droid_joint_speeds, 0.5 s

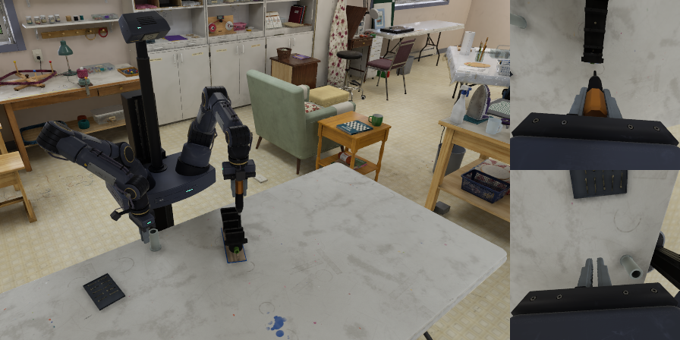R joints 42 38 50 111 -58 61 -57, 426 -252 167, 0 0 -100, -99 -11 0, 8. L joints -30 50 -20 52 -4 85 -8, 586 60 336, 0 1 -100, 43 90 1, 28. Torso joints 549. Base. Camera 1534 -576 1081, -70 52 -50, 59 81 1

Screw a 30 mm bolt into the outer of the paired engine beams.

[-0.01, 0.00, 0.00, 0.00, 0.00, 0.00, 0.01, 0.92, 0.00, 0.00, 0.00, 0.00, 0.00, 0.00, 0.00, 1.00, 0.000, -0.023, -0.222, -0.003]
